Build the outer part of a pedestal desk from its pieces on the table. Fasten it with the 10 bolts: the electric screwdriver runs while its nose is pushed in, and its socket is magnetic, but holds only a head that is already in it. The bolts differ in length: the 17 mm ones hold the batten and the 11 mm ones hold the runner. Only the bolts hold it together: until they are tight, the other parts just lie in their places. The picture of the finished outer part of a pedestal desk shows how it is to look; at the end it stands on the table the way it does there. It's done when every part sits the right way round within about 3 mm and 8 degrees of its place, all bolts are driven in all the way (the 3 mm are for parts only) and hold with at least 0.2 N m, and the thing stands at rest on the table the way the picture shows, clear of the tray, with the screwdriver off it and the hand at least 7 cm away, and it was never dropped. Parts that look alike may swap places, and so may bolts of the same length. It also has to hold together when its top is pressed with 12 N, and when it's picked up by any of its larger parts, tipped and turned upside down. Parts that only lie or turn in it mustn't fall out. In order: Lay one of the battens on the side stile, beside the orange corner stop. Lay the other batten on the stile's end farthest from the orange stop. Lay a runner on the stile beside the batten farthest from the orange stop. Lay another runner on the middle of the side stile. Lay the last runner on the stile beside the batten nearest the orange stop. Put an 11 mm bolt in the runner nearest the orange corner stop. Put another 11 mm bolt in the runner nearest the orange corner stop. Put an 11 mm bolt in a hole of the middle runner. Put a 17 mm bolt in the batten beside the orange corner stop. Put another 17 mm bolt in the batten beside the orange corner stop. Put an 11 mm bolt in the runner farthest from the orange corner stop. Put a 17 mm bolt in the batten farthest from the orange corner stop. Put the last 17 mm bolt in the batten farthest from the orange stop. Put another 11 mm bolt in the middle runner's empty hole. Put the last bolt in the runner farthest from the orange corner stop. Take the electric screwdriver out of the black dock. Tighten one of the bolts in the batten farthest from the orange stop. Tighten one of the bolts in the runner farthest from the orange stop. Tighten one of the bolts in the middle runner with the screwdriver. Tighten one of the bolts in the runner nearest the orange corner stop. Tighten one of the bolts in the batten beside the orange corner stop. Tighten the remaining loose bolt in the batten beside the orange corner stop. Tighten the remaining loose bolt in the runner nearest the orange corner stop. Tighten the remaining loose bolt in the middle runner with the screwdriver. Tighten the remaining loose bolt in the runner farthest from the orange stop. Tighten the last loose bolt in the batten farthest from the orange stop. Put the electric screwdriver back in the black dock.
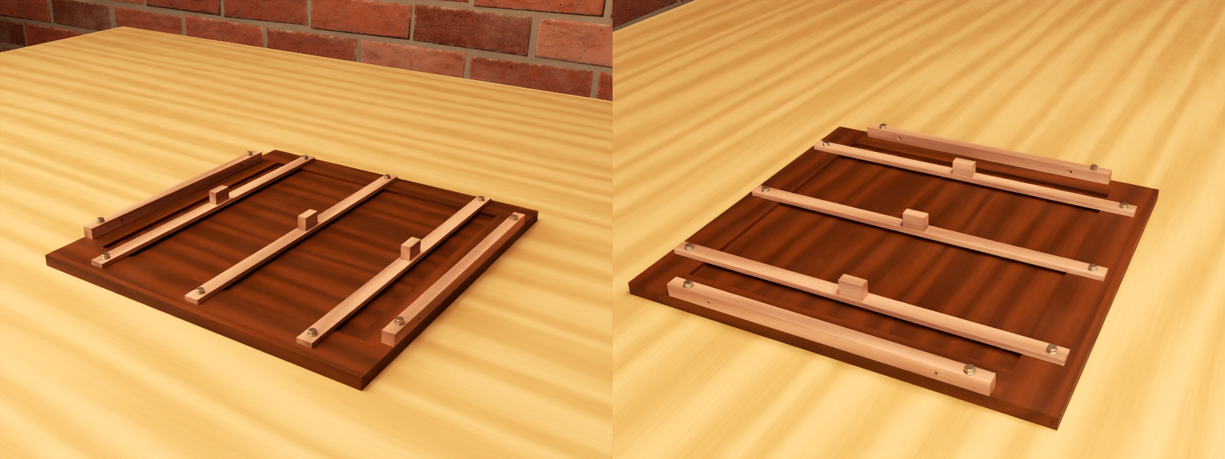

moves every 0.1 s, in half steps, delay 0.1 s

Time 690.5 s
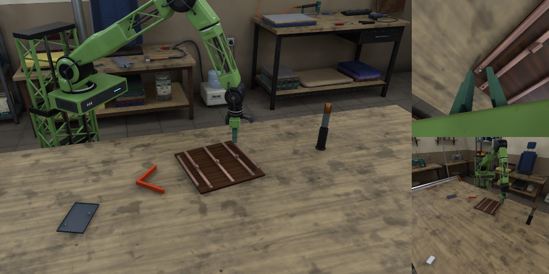C530 R529711601502600499486500401026e475547618

R500498500
hold
hold
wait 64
R500494500
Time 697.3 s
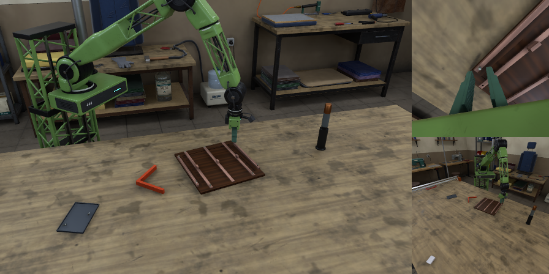C530 R529710601501600499486500401026e474546618

R500482500
R500470500
R500464500
R500470500
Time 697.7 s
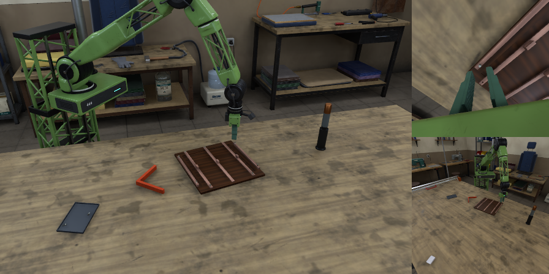C530 R529706601501600499486500401026e473544618

R500484500
hold
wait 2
B500500499
B500500491
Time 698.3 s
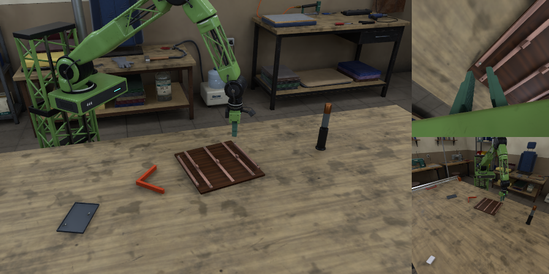C530 R529703601501600499486500401026e471541619

B500500475
R499500498 B499500458
B499500444
B500500436
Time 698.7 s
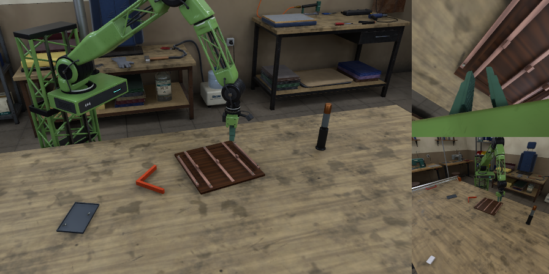C530 R524703587501600499479500402026e467541609

B500500433
B500500436
B500500444
B500500457
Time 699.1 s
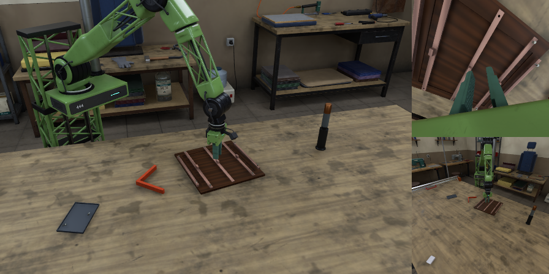C530 R505703550501600499461500408026e453541582

B500500474
B500500490
hold
hold
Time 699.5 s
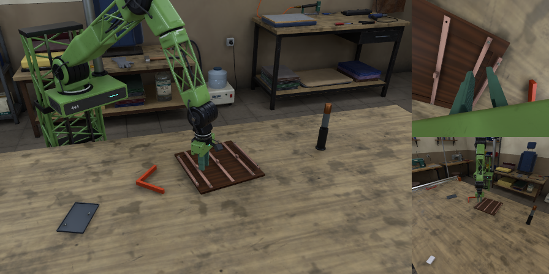C530 R493703534501600499453500412026e445541570

hold
hold
hold
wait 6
R492498497500494503500
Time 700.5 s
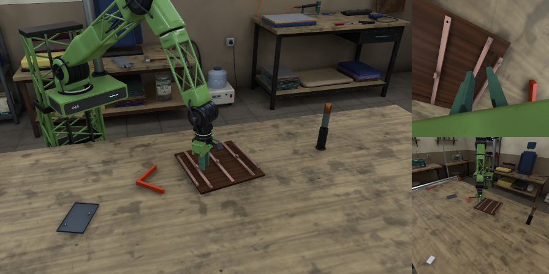C530 R494703534501600499453500412026e445541571

R482496492500484503500
R467492484500470506500
R455490476499456511500
R441488469502446514500
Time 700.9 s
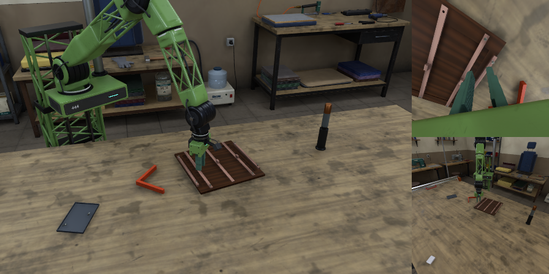C530 R488702532498600499468498405026e443540570

R431488464505438517500
R427488463506436519500
R429490464504436520500
R427492463507436520500
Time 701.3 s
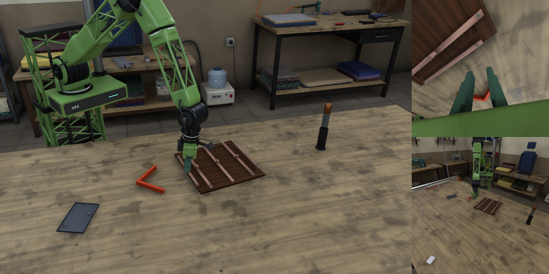C530 R474699525486599498513500401026e438538565

R427492463510436520500
R429494461510436520500
R427496463511436522500
R427496463514438525500
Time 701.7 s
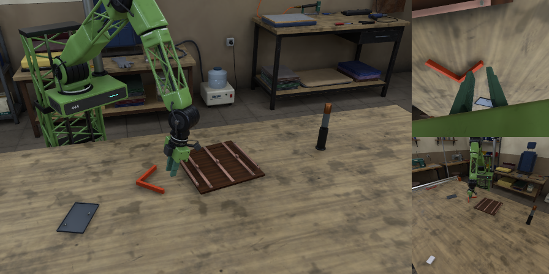C530 R458698516474596496557512418026e433537561

R427496463515438524500
R429496464518440524500
R429496464520440525500
R427500463521442527500
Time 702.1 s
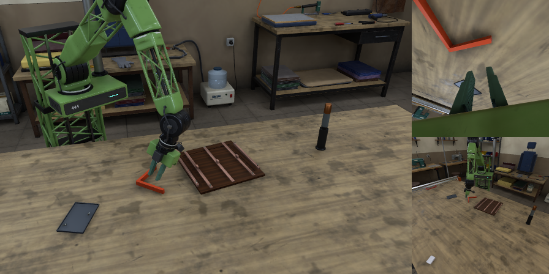C530 R443697509460591493583532454026e429538556

R429500464522442528500
R430500463524444527500
R430500463525444529500
R430502463526446530500
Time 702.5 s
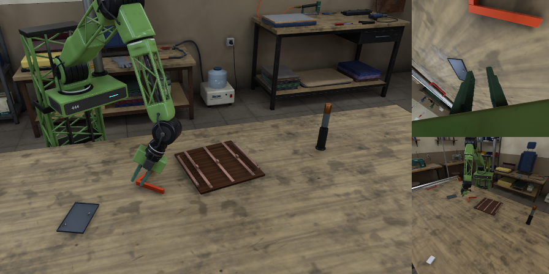C530 R428697500447584488585553499026e426541550

R432504462529448530500
R430504460532448530500
R429504461533450532500
R430506463533452532500
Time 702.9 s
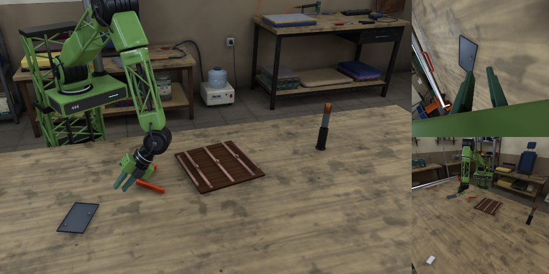C530 R412697492436575483564564543026e423545543

R430508463535452533500
R430508463536454535500
R430508463538456534500
R432510462539456535500
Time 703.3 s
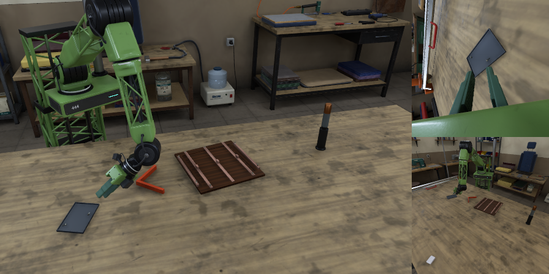C530 R397699484426563478527559576026e419551536

R430510463539458535500
R433512463542460535500
R433512463542462535500
R436516463542464535500
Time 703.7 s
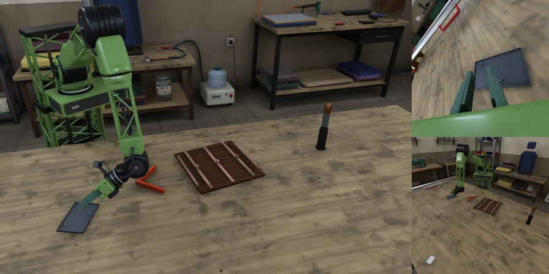C530 R383701476419551472489534593026e414558528

R441520466538468534500
R453526474529476527500
R469530482521484518500
R482526489512490511500
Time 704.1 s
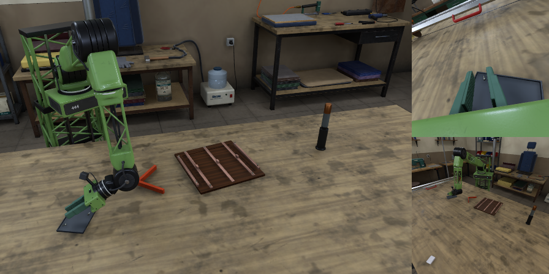C530 R371706470415541466465504594026e409567520

R493520495
hold
hold
R500500500
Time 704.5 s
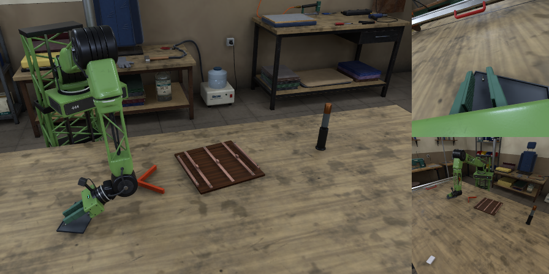C530 R370710469415540465462500593026e409572518

hold
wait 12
R498504501500500500496
R496508498
R493514495500500500489
